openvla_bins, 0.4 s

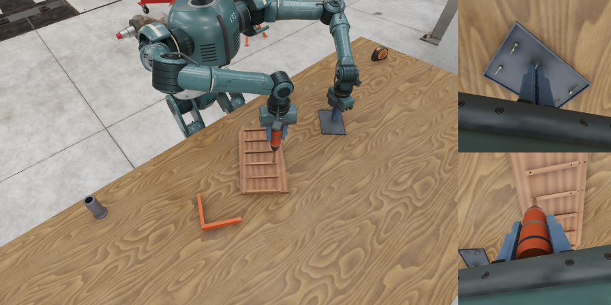R 157 -53 929, 7 64 76, -100 9 2, 36. L 447 -154 1173, 6 64 77, 33 71 -62, 2. Base. Camera 851, -7 -64 -76

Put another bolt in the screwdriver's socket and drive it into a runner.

116 135 120 144 143 114 0 118 116 107 121 147 162 0 128 128 128
